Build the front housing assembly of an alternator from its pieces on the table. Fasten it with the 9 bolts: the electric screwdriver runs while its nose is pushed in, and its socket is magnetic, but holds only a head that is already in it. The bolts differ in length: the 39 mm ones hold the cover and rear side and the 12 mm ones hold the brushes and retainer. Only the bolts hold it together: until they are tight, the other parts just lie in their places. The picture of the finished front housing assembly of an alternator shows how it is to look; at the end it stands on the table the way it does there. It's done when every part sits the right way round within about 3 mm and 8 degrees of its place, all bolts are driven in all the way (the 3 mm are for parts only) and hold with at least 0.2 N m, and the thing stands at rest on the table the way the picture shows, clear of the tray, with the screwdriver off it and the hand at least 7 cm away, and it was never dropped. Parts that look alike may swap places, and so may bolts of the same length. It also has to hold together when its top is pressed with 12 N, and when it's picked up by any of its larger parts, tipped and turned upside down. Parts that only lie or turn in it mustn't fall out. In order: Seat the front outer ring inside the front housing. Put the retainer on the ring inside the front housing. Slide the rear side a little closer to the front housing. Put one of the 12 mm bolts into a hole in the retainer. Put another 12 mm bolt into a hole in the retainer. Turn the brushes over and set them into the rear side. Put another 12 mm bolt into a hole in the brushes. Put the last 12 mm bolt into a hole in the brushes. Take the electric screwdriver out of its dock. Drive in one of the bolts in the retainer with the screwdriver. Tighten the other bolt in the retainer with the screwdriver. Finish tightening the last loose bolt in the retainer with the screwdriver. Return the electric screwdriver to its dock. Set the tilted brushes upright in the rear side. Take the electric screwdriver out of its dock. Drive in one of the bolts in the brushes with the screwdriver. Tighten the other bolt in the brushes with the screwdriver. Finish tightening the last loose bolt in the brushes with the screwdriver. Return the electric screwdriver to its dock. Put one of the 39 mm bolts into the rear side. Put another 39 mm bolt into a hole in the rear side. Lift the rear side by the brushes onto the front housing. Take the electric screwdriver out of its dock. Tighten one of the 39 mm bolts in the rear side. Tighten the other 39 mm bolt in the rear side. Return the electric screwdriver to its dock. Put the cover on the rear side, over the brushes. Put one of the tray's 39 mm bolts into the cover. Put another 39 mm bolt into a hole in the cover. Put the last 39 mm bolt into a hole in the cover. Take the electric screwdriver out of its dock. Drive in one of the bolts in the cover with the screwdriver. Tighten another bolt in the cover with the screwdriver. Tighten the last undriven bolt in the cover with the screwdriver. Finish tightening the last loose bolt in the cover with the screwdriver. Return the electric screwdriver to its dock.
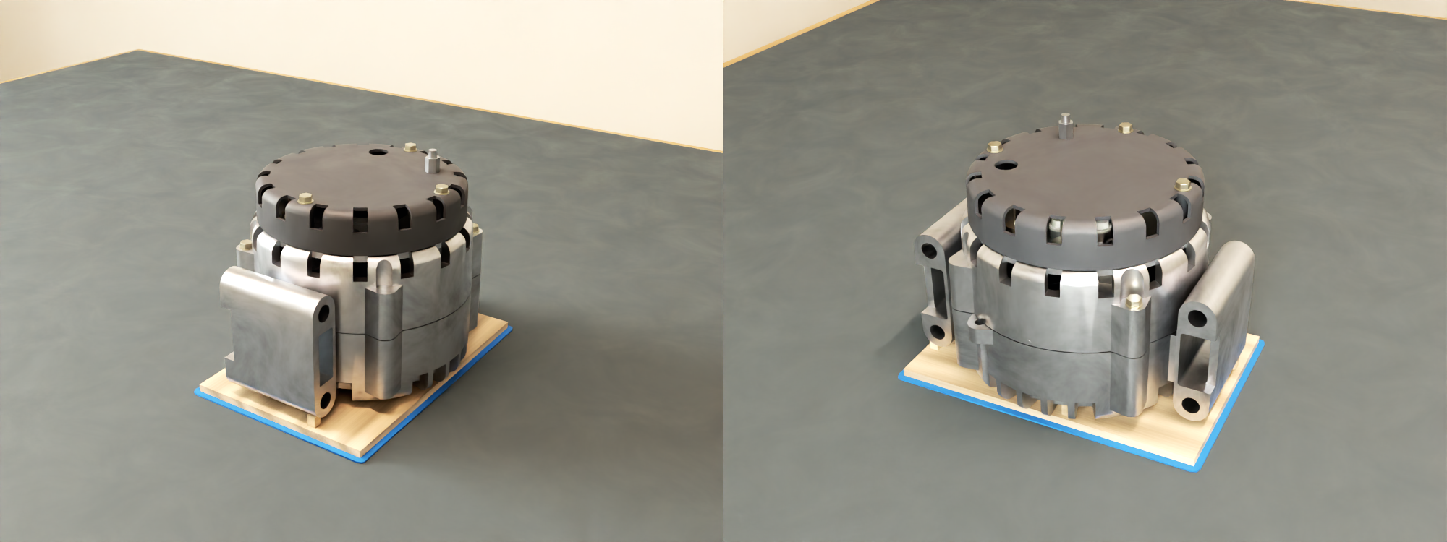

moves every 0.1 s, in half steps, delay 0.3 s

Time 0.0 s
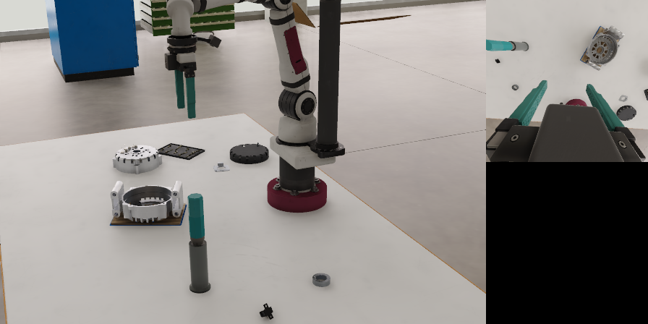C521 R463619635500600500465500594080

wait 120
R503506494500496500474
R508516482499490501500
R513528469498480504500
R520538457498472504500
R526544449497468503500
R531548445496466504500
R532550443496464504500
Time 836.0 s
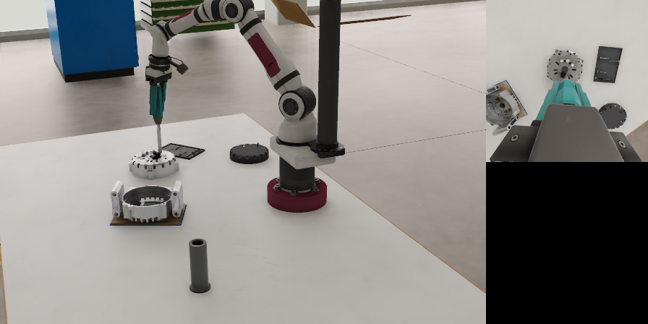C521 R428654749486599507551501586031

hold
hold
hold
hold
hold
hold
hold
hold
hold
hold
hold
hold
hold
hold
hold
hold
hold
R501498501
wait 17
R500500500
R500502500
hold
hold
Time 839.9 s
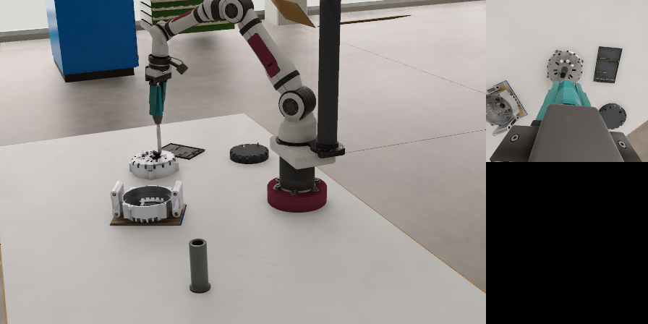C521 R428654750486599507551501586031

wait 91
R499502499
R500502497
hold
hold
hold
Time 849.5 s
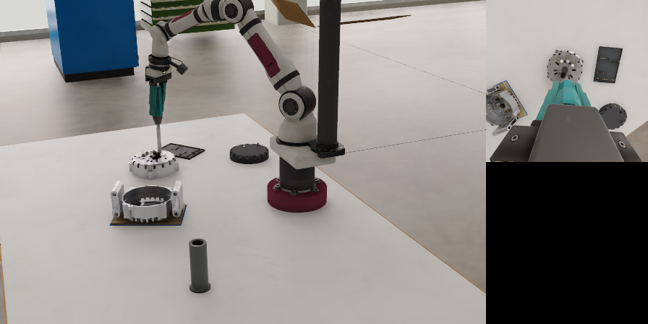C521 R428654749487599507551501586031

R500502497
hold
R500502500
hold
hold
hold
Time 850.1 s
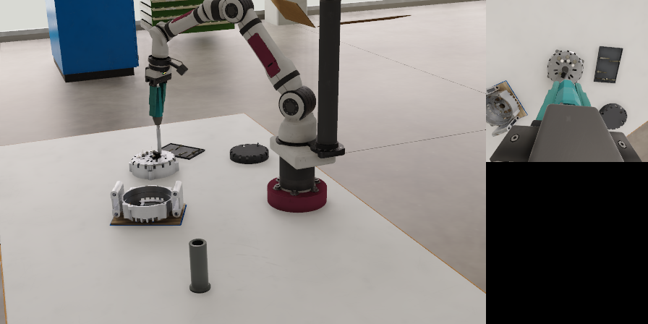C521 R428654749486599507551501586031

hold
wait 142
R500500500
R500502500
hold
hold
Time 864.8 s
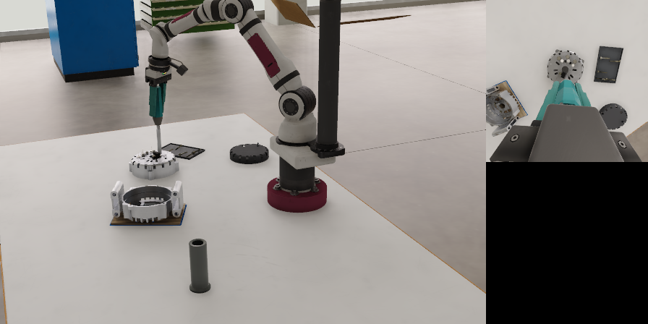C521 R428655749486599507551501586031

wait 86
R500504500
R500506500
R500506500
hold
hold
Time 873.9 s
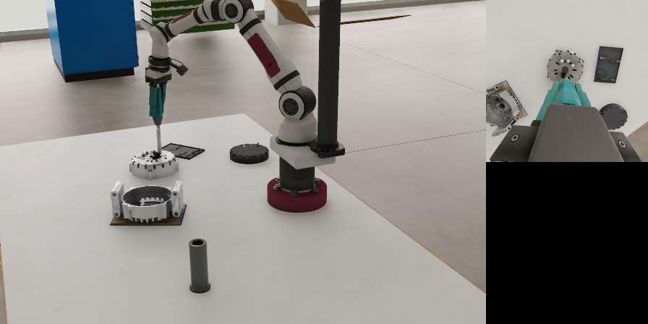C521 R428655749486599507551501586031

hold
hold
hold
hold
hold
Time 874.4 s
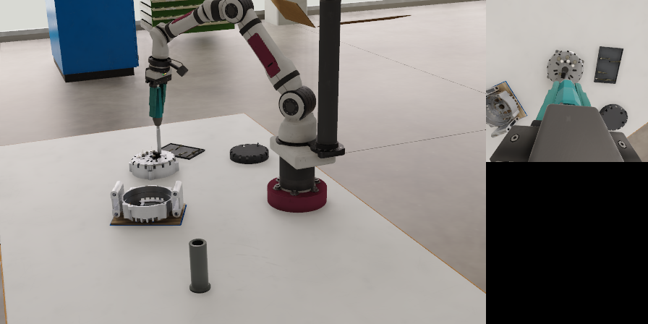C521 R428655749486599508551501586031

hold
hold
hold
R500506497
R501508499
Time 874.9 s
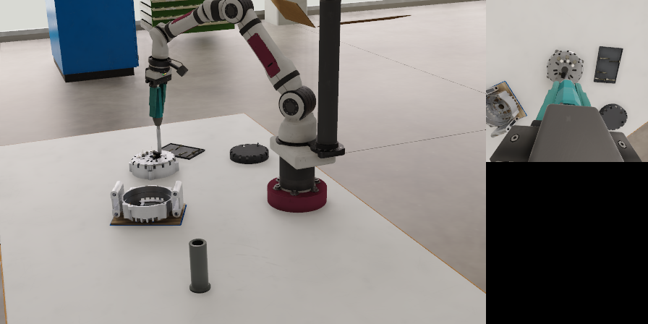C521 R428655749486599508551500586031

R500508500
hold
hold
hold
hold
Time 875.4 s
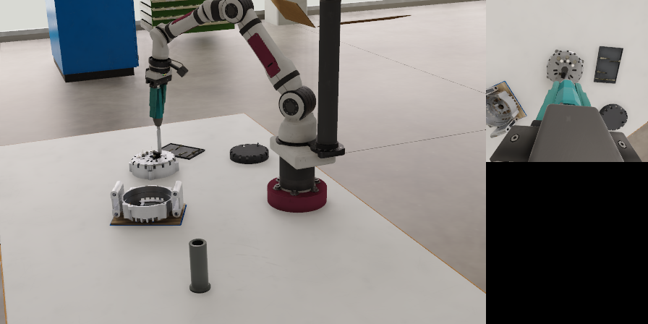C521 R428655749486599508551500586031

hold
hold
hold
hold
hold
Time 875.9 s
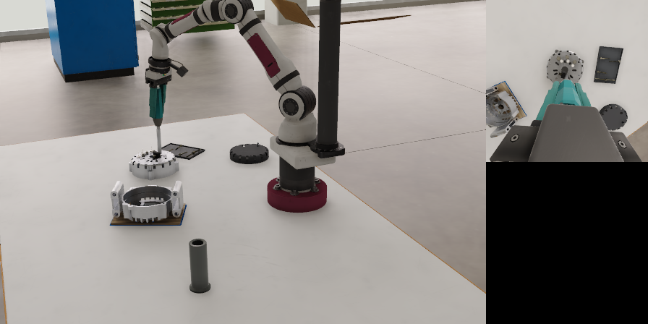C521 R428655749486599508551500586031

hold
hold
hold
hold
hold
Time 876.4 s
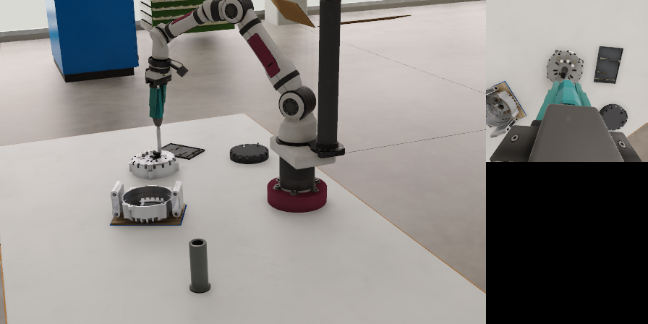C521 R428655749486599508551500586031

hold
hold
hold
hold
hold
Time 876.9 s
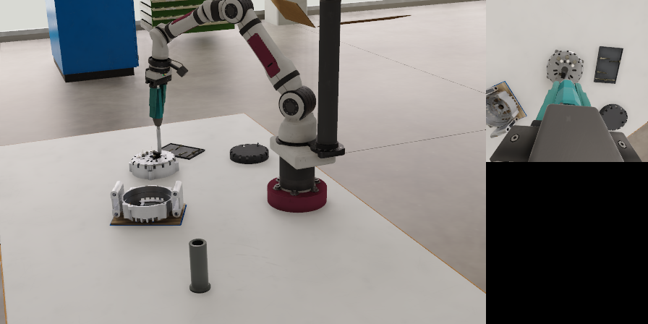C521 R428655749486599508551500586031

hold
hold
hold
hold
hold
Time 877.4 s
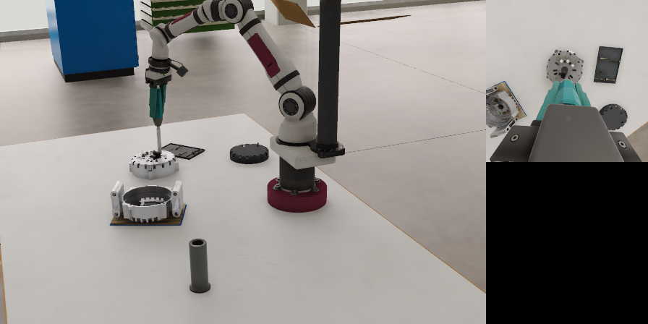C521 R428655749486599508551500586031

hold
hold
hold
hold
hold
